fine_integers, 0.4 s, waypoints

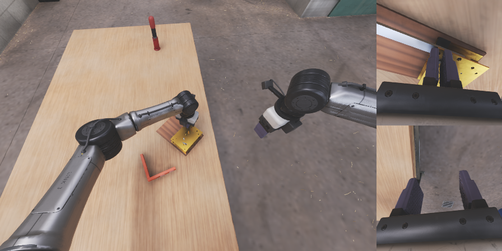R 452 -250 282, 0 0 -100, 46 -89 0, 60. L 583 20 54, 0 0 -100, -41 -91 0, 7. Base. Head 2 62. Camera 225 2 707, 47 2 -88, 3 -100 0
45169,-25042,28244,-30498,-7407,-4,5983,58306,2002,5397,30719,-6501,-24,670,0,0,0,348,10833

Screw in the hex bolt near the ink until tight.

45050,-25063,28182,-30487,-7391,24,5983,57902,2188,4297,30740,-6506,-22,37,-7,4,0,323,10820
